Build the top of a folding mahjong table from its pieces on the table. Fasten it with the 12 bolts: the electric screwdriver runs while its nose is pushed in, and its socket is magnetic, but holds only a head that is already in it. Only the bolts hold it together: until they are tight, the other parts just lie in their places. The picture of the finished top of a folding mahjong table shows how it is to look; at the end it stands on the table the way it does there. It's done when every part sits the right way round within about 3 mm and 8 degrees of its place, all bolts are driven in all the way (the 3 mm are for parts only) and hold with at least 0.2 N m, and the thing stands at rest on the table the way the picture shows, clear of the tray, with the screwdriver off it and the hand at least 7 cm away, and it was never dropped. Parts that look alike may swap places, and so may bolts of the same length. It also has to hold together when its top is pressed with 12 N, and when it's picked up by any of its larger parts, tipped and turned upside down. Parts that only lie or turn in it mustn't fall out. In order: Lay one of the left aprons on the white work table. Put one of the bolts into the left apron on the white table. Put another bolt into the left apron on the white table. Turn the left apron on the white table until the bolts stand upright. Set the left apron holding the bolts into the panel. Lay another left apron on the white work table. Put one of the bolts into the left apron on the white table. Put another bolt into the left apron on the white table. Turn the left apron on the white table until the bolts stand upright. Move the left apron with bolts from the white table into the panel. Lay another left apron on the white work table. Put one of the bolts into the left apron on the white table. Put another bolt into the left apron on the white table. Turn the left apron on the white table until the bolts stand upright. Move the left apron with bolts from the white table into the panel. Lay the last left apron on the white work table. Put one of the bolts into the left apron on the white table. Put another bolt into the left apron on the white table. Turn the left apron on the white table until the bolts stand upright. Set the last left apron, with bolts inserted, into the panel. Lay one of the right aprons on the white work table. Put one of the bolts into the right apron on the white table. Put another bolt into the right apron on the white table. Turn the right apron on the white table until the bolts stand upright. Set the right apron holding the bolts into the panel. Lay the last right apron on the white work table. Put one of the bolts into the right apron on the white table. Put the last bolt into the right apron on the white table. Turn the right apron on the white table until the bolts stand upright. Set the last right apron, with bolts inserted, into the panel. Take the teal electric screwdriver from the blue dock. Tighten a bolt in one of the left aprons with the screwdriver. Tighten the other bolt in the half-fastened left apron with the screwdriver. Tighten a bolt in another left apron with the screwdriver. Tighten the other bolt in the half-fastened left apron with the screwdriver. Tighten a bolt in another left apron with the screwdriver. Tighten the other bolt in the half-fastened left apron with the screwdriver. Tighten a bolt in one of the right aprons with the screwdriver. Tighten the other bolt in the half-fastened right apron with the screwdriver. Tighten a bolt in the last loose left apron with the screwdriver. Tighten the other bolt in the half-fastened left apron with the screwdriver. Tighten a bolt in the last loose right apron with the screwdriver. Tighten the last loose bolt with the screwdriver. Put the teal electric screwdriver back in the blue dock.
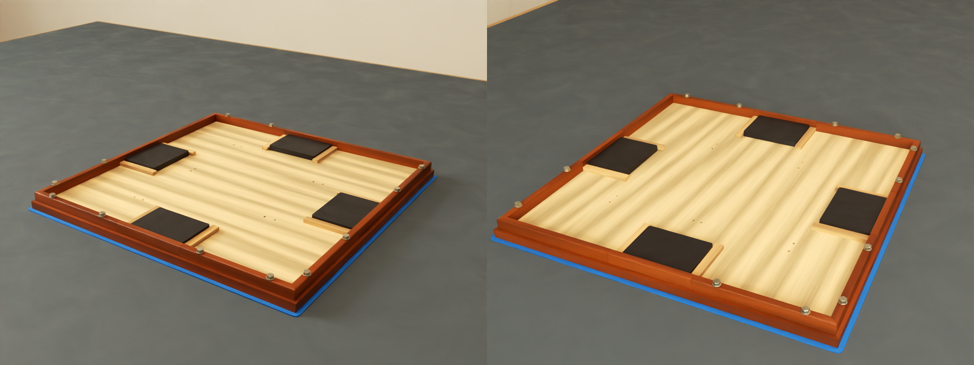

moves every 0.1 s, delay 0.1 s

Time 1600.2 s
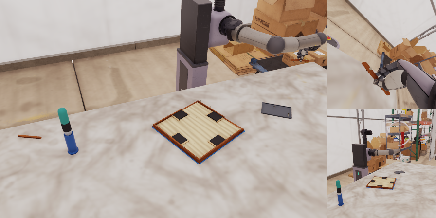C537 R707699643499600501502499600002t513533605i521548606m506547605r491536548e642652591

R500499491500530500500e476506487
R500499491500530500500
R500499491500531500500
R500500491500531499500e479505491
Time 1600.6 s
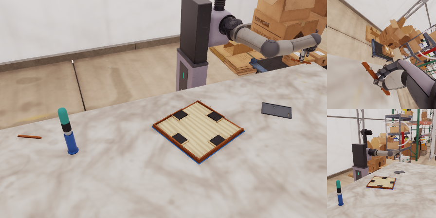C537 R708699639498600501542500591002t513533605i521548606m506547605r491536548e632655585

R500499491500531499500
R500499491500531500500
R500499491500531500500
R500499490500531500500
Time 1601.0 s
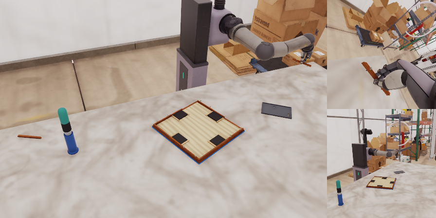C537 R708699636499600501573500569002t513533605i521548606m506547605r491536548e626657583

R500499491500531500500
R500499491500531500500
R501499492500531500500
R501499491500531500500
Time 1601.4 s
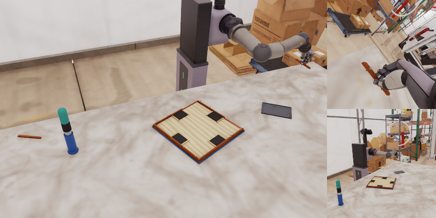C537 R708699632499600501593500538002t513533605i521548606m506547605r491536548e624658582

R501499491500531500500
R501499491500531500500
R500500491500531500500
R501500491500532500500
